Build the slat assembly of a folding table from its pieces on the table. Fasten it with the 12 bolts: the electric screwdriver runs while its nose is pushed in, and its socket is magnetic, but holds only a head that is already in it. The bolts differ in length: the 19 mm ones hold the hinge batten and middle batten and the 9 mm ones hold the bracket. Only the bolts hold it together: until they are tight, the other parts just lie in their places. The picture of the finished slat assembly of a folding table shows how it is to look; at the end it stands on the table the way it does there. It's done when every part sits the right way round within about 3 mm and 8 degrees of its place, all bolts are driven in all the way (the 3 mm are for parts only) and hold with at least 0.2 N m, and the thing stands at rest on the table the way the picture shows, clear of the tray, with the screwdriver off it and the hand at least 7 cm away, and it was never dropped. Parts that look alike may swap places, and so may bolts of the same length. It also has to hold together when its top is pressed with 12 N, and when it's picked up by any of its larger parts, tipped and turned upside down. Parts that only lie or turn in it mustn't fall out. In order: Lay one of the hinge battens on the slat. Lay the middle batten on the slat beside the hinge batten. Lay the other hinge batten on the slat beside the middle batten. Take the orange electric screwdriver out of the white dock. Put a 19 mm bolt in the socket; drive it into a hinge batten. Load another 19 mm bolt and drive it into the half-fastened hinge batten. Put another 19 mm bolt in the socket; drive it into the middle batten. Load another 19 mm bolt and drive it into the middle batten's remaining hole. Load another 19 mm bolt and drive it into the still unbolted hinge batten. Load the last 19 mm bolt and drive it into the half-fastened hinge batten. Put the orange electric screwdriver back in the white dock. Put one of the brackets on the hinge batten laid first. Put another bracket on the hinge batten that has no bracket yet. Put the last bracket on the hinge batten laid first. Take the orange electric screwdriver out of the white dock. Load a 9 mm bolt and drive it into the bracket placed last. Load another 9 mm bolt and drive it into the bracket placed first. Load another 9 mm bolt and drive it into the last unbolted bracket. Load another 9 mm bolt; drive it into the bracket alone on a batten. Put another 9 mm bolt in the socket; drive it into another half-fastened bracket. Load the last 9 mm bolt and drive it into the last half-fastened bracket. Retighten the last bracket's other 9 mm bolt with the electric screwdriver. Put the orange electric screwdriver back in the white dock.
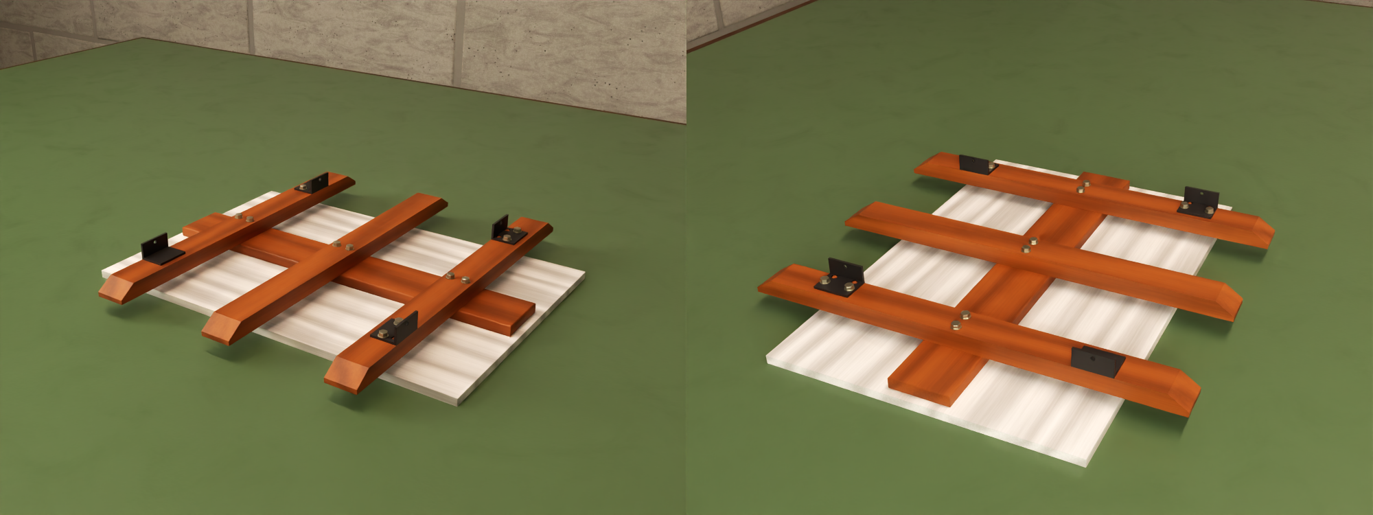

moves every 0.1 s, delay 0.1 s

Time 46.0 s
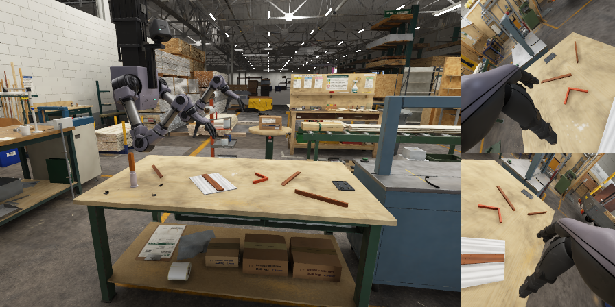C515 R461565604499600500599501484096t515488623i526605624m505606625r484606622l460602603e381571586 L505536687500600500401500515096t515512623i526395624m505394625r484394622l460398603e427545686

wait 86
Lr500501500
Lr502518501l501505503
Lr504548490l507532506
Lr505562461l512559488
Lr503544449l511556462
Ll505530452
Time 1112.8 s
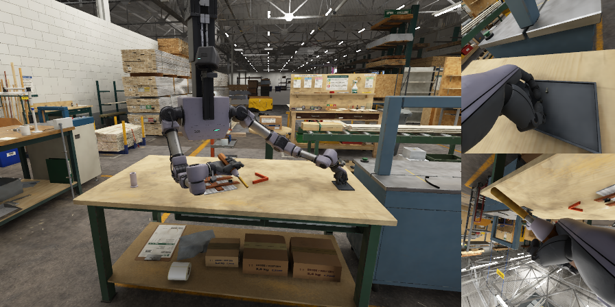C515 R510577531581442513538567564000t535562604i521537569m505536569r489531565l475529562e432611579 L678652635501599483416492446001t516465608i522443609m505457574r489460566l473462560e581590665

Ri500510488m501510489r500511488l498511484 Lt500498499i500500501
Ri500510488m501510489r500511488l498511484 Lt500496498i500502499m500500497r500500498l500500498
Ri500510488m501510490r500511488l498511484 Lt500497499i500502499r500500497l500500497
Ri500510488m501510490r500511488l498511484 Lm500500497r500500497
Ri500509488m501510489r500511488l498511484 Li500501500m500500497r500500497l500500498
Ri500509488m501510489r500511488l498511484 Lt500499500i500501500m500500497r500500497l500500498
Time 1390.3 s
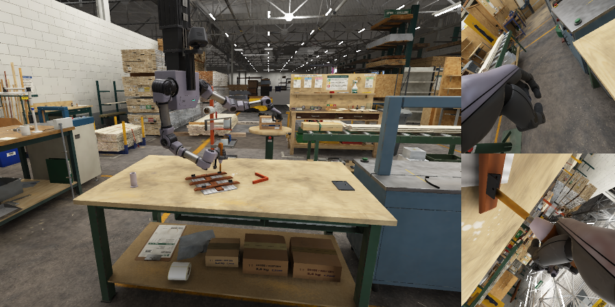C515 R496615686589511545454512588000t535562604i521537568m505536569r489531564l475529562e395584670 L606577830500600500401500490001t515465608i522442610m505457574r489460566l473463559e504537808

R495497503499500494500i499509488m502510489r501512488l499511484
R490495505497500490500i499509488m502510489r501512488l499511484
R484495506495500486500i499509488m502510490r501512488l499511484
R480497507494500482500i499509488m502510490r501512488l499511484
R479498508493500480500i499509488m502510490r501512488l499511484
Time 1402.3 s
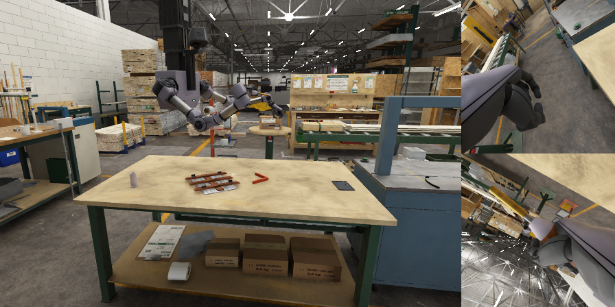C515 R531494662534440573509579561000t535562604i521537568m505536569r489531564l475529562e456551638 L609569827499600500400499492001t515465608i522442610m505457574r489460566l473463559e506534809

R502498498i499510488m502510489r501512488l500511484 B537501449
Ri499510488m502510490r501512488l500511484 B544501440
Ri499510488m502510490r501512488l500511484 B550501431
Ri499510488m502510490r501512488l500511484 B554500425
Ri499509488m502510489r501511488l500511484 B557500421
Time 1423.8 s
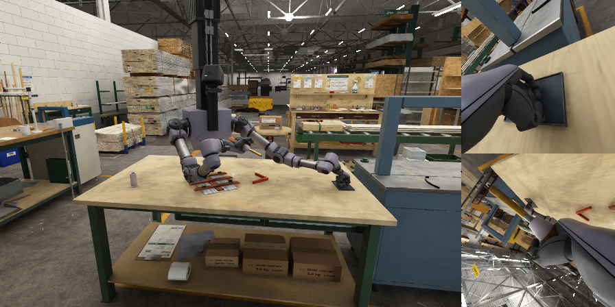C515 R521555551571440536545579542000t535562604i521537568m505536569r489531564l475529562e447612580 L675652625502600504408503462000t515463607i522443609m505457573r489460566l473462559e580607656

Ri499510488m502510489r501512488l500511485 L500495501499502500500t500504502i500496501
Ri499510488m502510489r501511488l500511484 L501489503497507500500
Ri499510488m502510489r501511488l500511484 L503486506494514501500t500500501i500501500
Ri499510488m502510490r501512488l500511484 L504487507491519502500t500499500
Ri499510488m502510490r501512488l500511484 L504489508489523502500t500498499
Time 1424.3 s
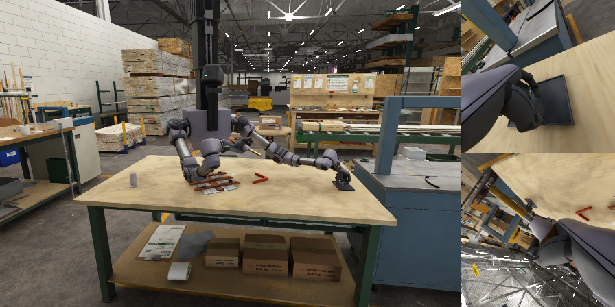C515 R521555551571440536545579542000t535562604i521537568m505536568r489531564l475529562e447612580 L675648626501600499403501474003t515467609i522440610m505457574r489460566l473463560e581609663

Ri499510488m502510490r501512488l500511484 L504490507489523502500
Ri499510488m502510489r501512488l500511484 L503492506490519502500
Ri499510488m502510489r501512488l500511484 L503494504492515502500
Ri499510488m502510489r501512488l500511484 L502496502495509501500
Ri499510488m502510489r501512488l500511485
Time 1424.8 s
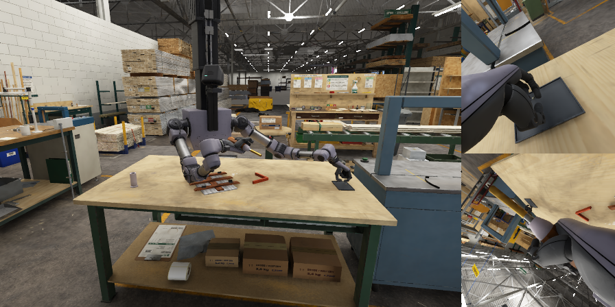C515 R521555551571440536545579542000t535562604i521537568m505536568r489531564l475529562e447612580 L677644629495599484400496507001t515466608i522441610m505457574r489460566l473463560e586607684

Ri499510488m502510490r501512488l500511485
Ri499510488m502510490r501511488l500511484
Ri499510488m502510489r501511488l500511484
Ri499510488m502510489r501512488l500511484
Ri499510488m502510489r501512488l500511484
Ri499510488m502510490r501512488l500511484
Ri499510488m502510490r501512488l500511484
Ri499510488m502510490r501512488l500511485
Ri499510488m502510489r501512488l500511485
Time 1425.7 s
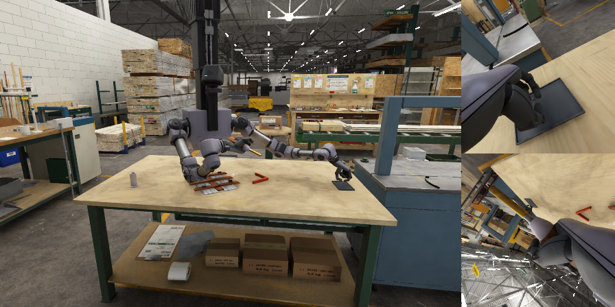C515 R521555551571440536545579542000t535562604i521537568m505536568r489531564l475529562e447612580 L677644629495598483400496508001t515466608i522441610m505457574r489460566l473463560e587606686

Ri499510488m502510489r501511488l500511484
Ri499510488m502510489r501511488l500511484
Ri499510488m502510489r501512488l500511484
Ri499510488m502510489r501512488l500511484
Ri499510488m502510490r501512488l500511484
Ri499510488m502510490r501512488l500511484
Ri499510488m502510490r501512488l500511485
Ri499510488m502510489r501512488l500511485
Ri499510488m502510489r501511488l500511484
Ri499510488m502510489r501511488l500511484
Ri499510488m502510489r501512488l500511484
Ri499510488m502510490r501512488l500511484
Ri499510488m502510490r501512488l500511484
Ri499510488m502510490r501512488l500511484
Ri499510488m502510489r501512488l500511484
Ri499510488m502510489r501512488l500511484
Ri499510488m502510489r501512488l500511484
Ri499510488m502510489r501512488l500511485
Ri499510488m502510490r501512488l500511485
Ri499510488m502510490r501511488l500511484
Ri499510488m502510489r501511488l500511484
Ri499510488m502510489r501512488l500511484
Ri499510488m502510489r501512488l500511484
Ri499510488m502510490r501512488l500511484
Ri499510488m502510490r501512488l500511484
Ri499510488m502510490r501512488l500511485
Ri499510488m502510489r501512488l500511485
Ri499510488m502510489r501511488l500511484
Ri499510488m502510489r501511488l500511484
Ri499510488m502510489r501512488l500511484
Ri499510488m502510490r501512488l500511484 L501500502501503500500t500503500i500497500
Ri499510488m502510490r501512488l500511484 L503498508504510501500t500507500i501493500
Ri499510488m502510490r501512488l500511484 L505497514507517501500t500510501i501490500
Ri499510488m502510489r501512488l500511484 L507495516509520502500t500511500i501489500
Ri499510488m502510489r501512488l500511484 L507496516509521502500t500511500i501489500
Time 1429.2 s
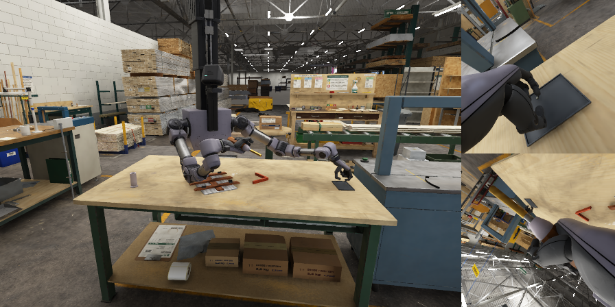C515 R521555551571440536545579542000t535562604i521537568m505536569r489531564l475529562e447612580 L678643633492599491403494524013t515473609i523433610m505457574r489460566l473463560e588604687

Ri499510488m502510489r501512488l500511485 L506495516508520502500t500511502i501490502
Ri499510488m502510489r501512488l500511485 L505499515507518501500t500511506i501490507
Ri499510488m502510489r501511488l500511484 L505506511506514501500t500511511i501490511
Ri499510488m502510490r501511488l500511484 L504512506504509501500i500495508
Ri499510488m502510490r501512488l500511484 L501513501i500496505
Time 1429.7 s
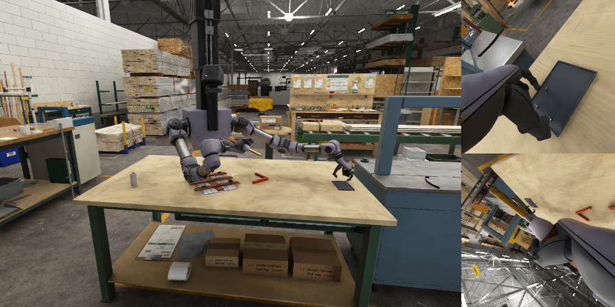C515 R521555552571440536545579542000t535562604i521537568m505536568r489531564l475529562e447612580 L681644641488599507415486551039t515491617i524416619m505457574r489460566l473463560e592598684

Ri499510488m502510490r501512488l500511484 L499510500t500502502
Ri499510488m502510489r501512488l500511484 L497506501
Ri499510488m502510489r501512488l500511484 L496502501
Ri499510488m502510489r501512488l500511484 L496502500
Ri499510488m502510489r501512488l500511485 L495502499
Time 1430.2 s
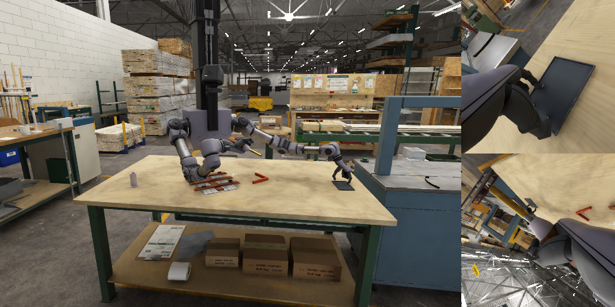C515 R521555551571440536545579542000t535562604i521537568m505536568r489531564l475529562e447612580 L680647641488599507416486552044t515494621i524413622m505457574r489460566l473463560e591599684

Ri499510488m502510490r501512488l500511485 L494502498i500501500
Ri499510488m502510490r501511488l500511484 L494502498
Ri499510488m502510490r501511488l500511484 L495501499
Ri499510488m502510489r501512488l500511484 L496501498
Ri499510488m502510489r501512488l500511484 L496501498
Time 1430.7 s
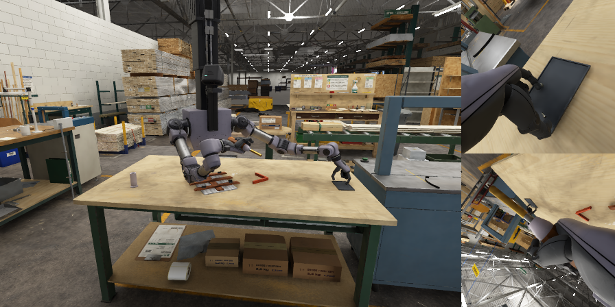C515 R521555551571440536545579542000t535562604i521537568m505536569r489531564l475529562e447612580 L678647640488599507416486552044t515494621i524413622m505457574r489460566l473463560e591600686

Ri499510488m502510489r501512488l500511484 L496501497i500501500
Ri499510488m502510489r501512488l500511484 L495500497
Ri499510488m502510490r501512488l500511485 L495500496i500501499
Ri499510488m502510490r501512488l500511485 L496500496
Ri499510488m502510490r501512488l500511484 L498500496
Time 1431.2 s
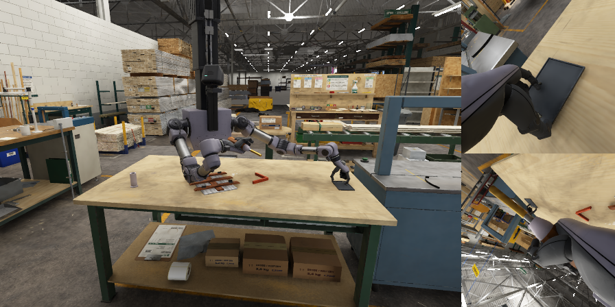C515 R521555551571440536545579542000t535562604i521537568m505536569r489532564l475529562e447612580 L676647639488599507416486552043t515494621i524414621m505457574r489460566l473463560e590601688

Ri499510488m502510489r501511488l500511484 L499500496i500499501
Ri499510488m502510489r501511488l500511484 L499499496i500499501
Ri499510488m502510489r501512488l500511484 L499499496
Ri499510488m502510489r501512488l500511484 L500500496
Ri499510488m502510490r501512488l500511484 L500500496
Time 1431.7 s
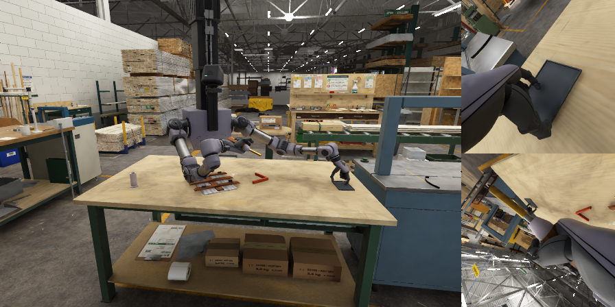C515 R521555551571440536545579542000t535562604i521537568m505536568r489531564l475529562e447612580 L675647637488599507416486552044t515494621i524414622m505457574r489460566l473463560e590602687

Ri499510488m502510490r501512488l500511485 L500500496
Ri499510488m502510490r501512488l500511485 L501500496
Ri499510488m502510489r501511488l500511484
Ri499510488m502510489r501511488l500511484 L501496499
Ri499510488m502510489r501512488l500511484 L500491499t500497496i500502496
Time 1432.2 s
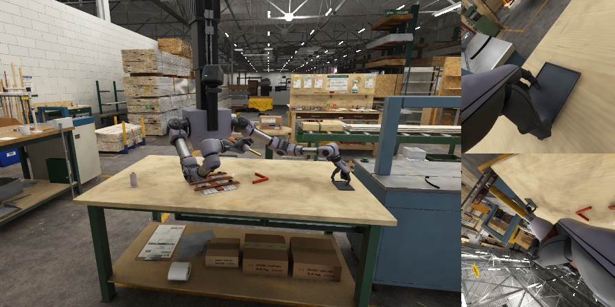C515 R521555551571440536545579542000t535562604i521537568m505536569r489531564l475529562e447612580 L676647635488599507416486552043t515494621i524414622m505457574r489460566l473463560e590602684

Ri499510488m502510489r501512488l500511484 L501487499t500494491i500506491
Ri499510488m502510489r501512488l500511484 L503487498499500499500t500491488i499509488
Ri499510488m502510490r501512488l500511484 L508492497498500497500t500490492i499509492
Ri499510488m502510490r501512488l500511484 L512498495498500496500t500490496i499510496
Ri499510488m502510490r501512488l500511485 L515502494498500496500t500489499i499510499
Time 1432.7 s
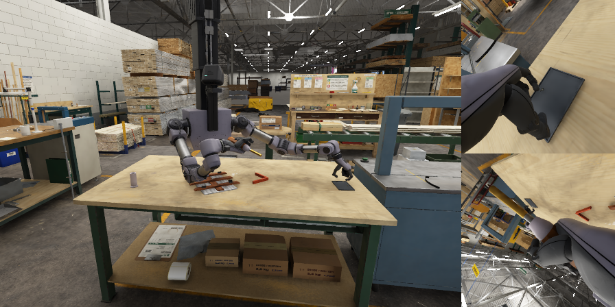C515 R521555551571440536545579542000t535562604i521537568m505536569r489531564l475529562e447612580 L678642635490599506415489552027t515483609i523425610m505457574r489460566l473463560e591600684

Ri499510488m502510489r501512488l500511484 L516501493498500496500t500490500i499511500
Ri499510488m502510489r501511488l500511484 L515501494497500496500t500490500i499511500
Ri499510488m502510489r501511488l500511484 L515500495497500496500t500494500i499505500
Ri499510488m502510490r501512488l500511484 L515501495498500496500t500496500i499505500
Ri499510488m502510490r501512488l500511485 L513500494498500496500t500496499
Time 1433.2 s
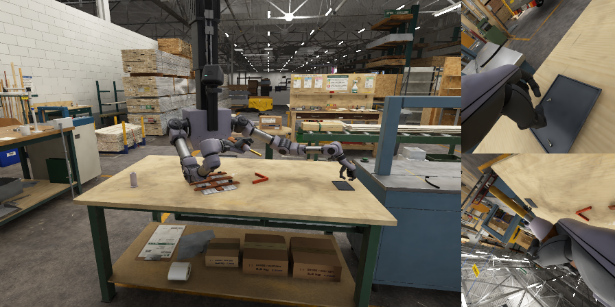C515 R521555552571440536545579542000t535562604i521537568m505536568r489531564l475529562e447612580 L686643632497600501415496552006t515469609i522439610m505457574r489460566l473463560e591598675

Ri499510488m502510490r501512488l500511485 L508500496t501502498i500506498r500500499l500500499
Ri499510488m502510489r501512488l500511484 Lt501492495i499513493m500500497r500500497l500500498
Ri499510488m502510489r501511488l500511484 Lt503484491i499518488l500500497
Ri499510488m502510489r501511488l500511484 Lt502485493i499513492m500500497r500500497
Ri499510488m502510489r501512488l500511484 Lt499503503i501491505m500500502r500500502l500500502
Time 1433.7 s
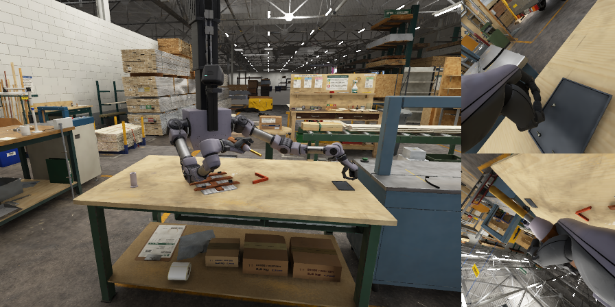C515 R521555552571440536545579542000t535562604i521537568m505536568r489531564l475529562e447612580 L689643631499600500415500553000t516461604i521451605m505457571r489460563l473463557e592595670

Ri499510488m502510489r501512488l500511484 Lt499504504m500500503r500500503
Ri499510488m502510490r501512488l500511484
Ri499510488m502510490r501512488l500511484
Ri499510488m502510490r501512488l500511485
Ri499510488m502510489r501512488l500511485
Ri499510488m502510489r501512488l500511484
Ri499510488m502510489r501511488l500511484
Ri499510488m502510489r501512488l500511484
Ri499510488m502510490r501512488l500511484
Ri499510488m502510490r501512488l500511484
Ri499510488m502510490r501512488l500511484
Ri499510488m502510489r501512488l500511484
Ri499510488m502510489r501512488l500511484
Ri499510488m502510489r501512488l500511484
Ri499510488m502510490r501512488l500511485
Ri499510488m502510490r501512488l500511485
Ri499510488m502510490r501512488l500511484
Ri499510488m502510489r501511488l500511484
Ri499510488m502510489r501511488l500511484
Ri499510488m502510489r501512488l500511484
Ri499510488m502510489r501512488l500511484
Ri499510488m502510490r501512488l500511484
Ri499510488m502510490r501512488l500511485
Ri499510488m502510490r501512488l500511485
Ri499510488m502510489r501512488l500511484
Ri499510488m502510489r501511488l500511484
Ri499510488m502510489r501511488l500511484
Ri499510488m502510489r501512488l500511484
Ri499510488m502510490r501512488l500511484
Ri499510488m502510490r501512488l500511484
Ri499510488m502510490r501512488l500511484
Ri499510488m502510489r501512488l500511484
Ri499510488m502510489r501512488l500511485
Ri499510488m502510489r501512488l500511485
Ri499510488m502510489r501512488l500511484
Ri499510488m502510489r501511488l500511484
Ri499510488m502510490r501512488l500511484 L499502499499499499500
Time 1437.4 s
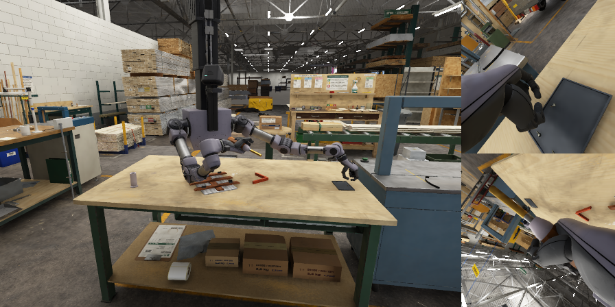C515 R521555551571440536545579542000t535562604i521537568m505536568r489531564l475529562e447612580 L689643631500600500415500553000t515465608i522442609m505457574r489460566l473463560e592595670

Ri499510488m502510490r501512488l500511484 L495510498496496497500
Ri499510488m502510490r501512488l500511484 L490518497494494496500
Ri499510488m502510489r501512488l500511484 L491519498494495497500
Ri499510488m502510489r501512488l500511484 L496515498
Ri499510488m502510489r501512488l500511485 L501509497498499499500
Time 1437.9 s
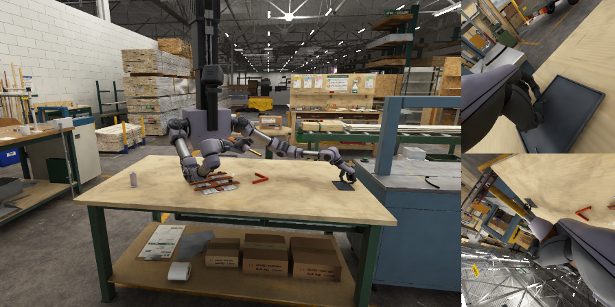C515 R521555552571440536545579542000t535562604i521537568m505536568r489531564l475529562e447612580 L686649630504600494412507547000t515465608i522442609m505457574r489460566l473463560e589603678

Ri499510488m502510490r501512488l500511485 L501507497
Ri499510488m502510490r501512488l500511484 L500504499
Ri499510488m502510490r501511488l500511484
Ri499510488m502510489r501511488l500511484
Ri499510488m502510489r501512488l500511484
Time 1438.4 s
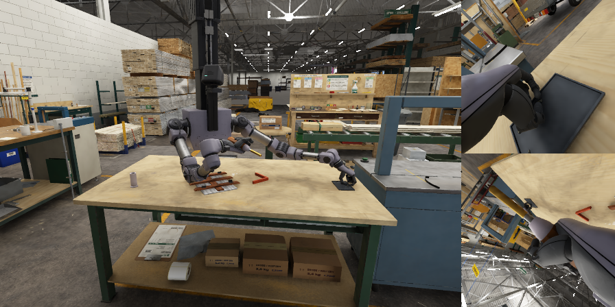C515 R521555551571440536545579542000t535562604i521537568m505536569r489531564l475529562e447612580 L686652629505600493412508546000t515465608i522442609m505457574r489460566l473463560e588604678

Ri499510488m502510489r501512488l500511484
Ri499510488m502510489r501512488l500511484
Ri499510488m502510490r501512488l500511485
Ri499510488m502510490r501512488l500511485 L500501500
Ri499510488m502510490r501512488l500511484
Ri499510488m502510489r501511488l500511484 Li500499501
Ri499510488m502510489r501511488l500511484 L500501500
Ri499510488m502510489r501512488l500511484
Ri499510488m502510489r501512488l500511484
Ri499510488m502510490r501512488l500511484
Ri499510488m502510490r501512488l500511485
Ri499510488m502510490r501512488l500511485
Ri499510488m502510489r501512488l500511484
Ri499510488m502510489r501511488l500511484 Lt500499500i500501500
Ri499510488m502510489r501511488l500511484 Lt501496499i500503499m500500498r500500498l500500498
Ri499510488m502510490r501512488l500511484 Lm500500497r500500497
Ri499510488m502510490r501512488l500511484 Lm500500497l500500497
Ri499510488m502510490r501512488l500511484 Li500501500m500500497r500500497
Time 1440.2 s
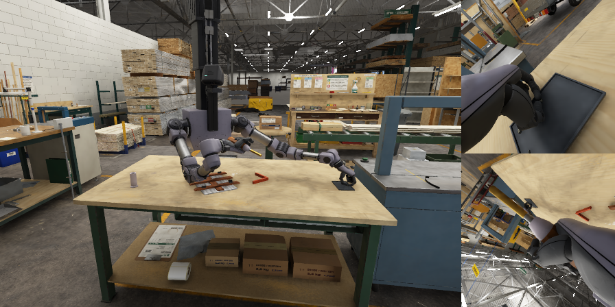C515 R521555551571440536545579542000t535562604i521537568m505536569r489531564l475529562e447612580 L686652629505600493412508546000t516462607i522445608m505457572r489460564l473463558e588604678

Ri499510488m502510489r501512488l500511484 Lt500499500i500501500m500500497r500500497l500500498
Ri499510488m502510489r501512488l500511484 Lt500499500m500500497l500500498
Ri499510488m502510489r501512488l500511484 Li500501500m500500497r500499498
Ri499510488m502510489r501512488l500511485 Lt500498500i500501500l500499498
Ri499510488m502510490r501512488l500511485 Li500501500r500499499
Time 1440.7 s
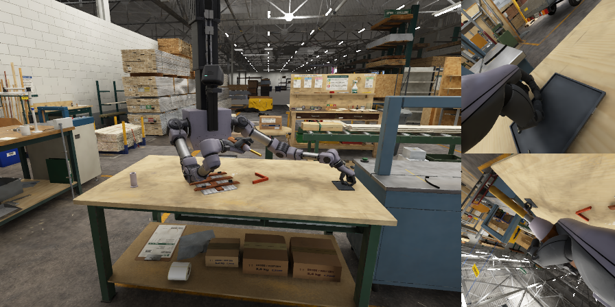C515 R521555551571440536545579542000t535562604i521537568m505536568r489531564l475529562e447612580 L686652629505600493412508546000t516461607i521446608m505456567r489459560l473463555e588604678

Ri499510488m502510490r501512488l500511484 Li500501500
Ri499510488m502510490r501511488l500511484 Li500502500l500499499
Ri499510488m502510489r501512488l500511484 Lt500499499r500500499
Ri499510488m502510489r501512488l500511484 Lt500498499i500502499
Ri499510488m502510489r501512488l500511484
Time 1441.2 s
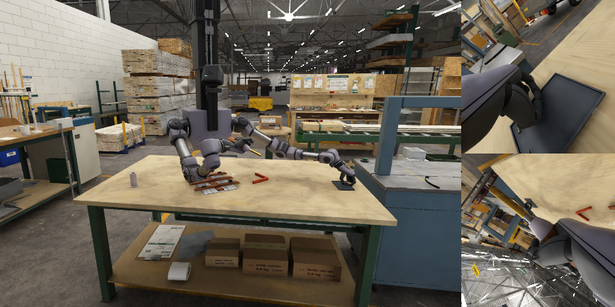C515 R521555551571440536545579542000t535562604i521537568m505536569r489531564l475529562e447612580 L686652629505600493412508546000t516460607i521447609m505456567r488459559l473461553e588604678

Ri499510488m502510489r501512488l500511484 Li500502499
Ri499510488m502510490r501512488l500511485
Ri499510488m502510490r501512488l500511485
Ri499510488m502510490r501512488l500511484
Ri499510488m502510489r501511488l500511484
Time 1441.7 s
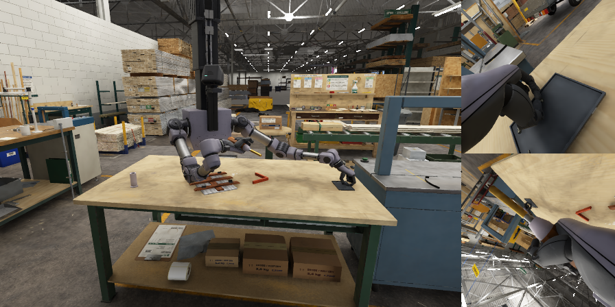C515 R521555551571440536545579542000t535563604i521537569m505536569r489532564l475529562e447612580 L686652629505600493412508546000t516460607i521447609m505456567r488459559l473461553e588604678

Ri499510488m502510489r501511488l500511484
Ri499510488m502510489r501512488l500511484
Ri499510488m502510489r501512488l500511484
Ri499510489m502510490r501512488l500511484
Ri499510489m502510490r501512488l500511484
Ri499510488m502510490r501512488l500511484
Ri499509488m502510489r501511488l500511484 Lt500498500
Ri499509488m502510489r501511488l500511484
Ri499510488m502510489r501512488l500511485
Ri499510488m502510489r501512488l500511485 Li500503498
Ri499510488m502510490r501512488l500511484
Ri499510488m502510490r501511488l500511484
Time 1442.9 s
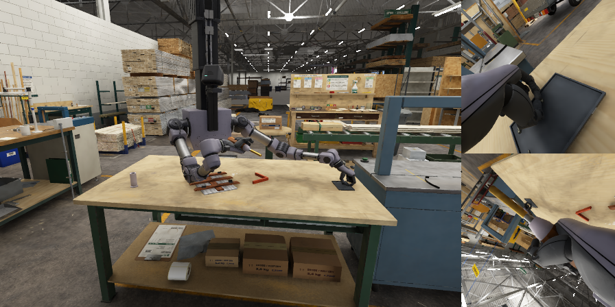C515 R521555551571440536545579542000t535562604i521537568m505536568r489532564l475529562e447612580 L686652629505600493412508546000t516459608i521447609m505456567r488459559l473461553e588604678

Ri499510488m502510490r501512488l500511484
Ri499510488m502510489r501512488l500511484
Ri499510488m502510489r501512488l500511484
Ri499510488m502510489r501512488l500511484
Ri499510488m502510489r501512488l500511485
Ri499510488m502510490r501512488l500511485 Lt501498499
Ri499510488m502510490r501512488l500511484
Ri499510488m502510490r501511488l500511484
Ri499510488m502510489r501511488l500511484
Ri499510488m502510489r501512488l500511484
Ri499510488m502510489r501512488l500511484
Ri499510488m502510489r501512488l500511484
Ri499510488m502510490r501512488l500511484
Ri499510488m502510490r501512488l500511485
Ri499510488m502510490r501512488l500511485
Ri499510488m502510489r501512488l500511484
Ri499510488m502510489r501511488l500511484
Ri499510488m502510489r501511488l500511484
Ri499510488m502510489r501512488l500511484 L499501499
Ri499510488m502510490r501512488l500511484 L498500498
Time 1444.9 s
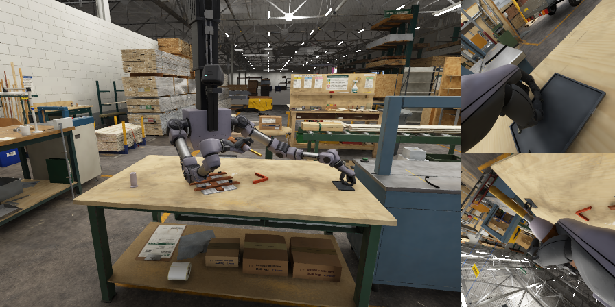C515 R521555551571440536545579542000t535562604i521537568m505536568r489531564l475529562e447612580 L686652629505600493412508546000t516459608i521447609m505456567r488459559l473461553e588604678

Ri499510488m502510490r501512488l500511484 L496500497t501498500
Ri499510488m502510490r501512488l500511484 L495500497
Ri499510488m502510489r501512488l500511484 L495501497
Ri499510488m502510489r501512488l500511484 L496500497
Ri499510488m502510489r501512488l500511485 L496500496
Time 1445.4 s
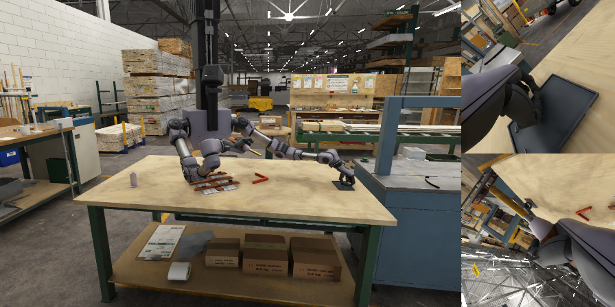C515 R521555551571440536545579542000t535562604i521537568m505536569r489531564l475529562e447612580 L684652628505600493412508546000t516459608i521447609m505456567r488459559l473461553e587605679

Ri499510488m502510490r501512488l500511485 L495500496
Ri499510488m502510490r501512488l500511484 L496501497
Ri499510488m502510489r501511488l500511484 L496501497
Ri499510488m502510489r501512488l500511484 L496501497
Ri499510488m502510489r501512488l500511484 L495501496500499500500
